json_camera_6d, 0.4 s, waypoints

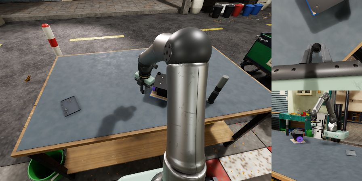R 50 1 799, 1 69 72, 74 48 -47, 23. Base. Camera 693, 0 -70 -71
{"arm": {"position": [0.050, 0.001, 0.799], "rotation": [0.674, -0.534, 0.510, 0.739, 0.482, -0.472], "gripper": 0.023}, "base": [0.000, 0.000, 0.000]}

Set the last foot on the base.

{"arm": {"position": [0.105, -0.052, 0.823], "rotation": [0.373, -0.671, 0.641, 0.928, 0.269, -0.259], "gripper": 0.000}, "base": [0.000, 0.000, 0.000]}
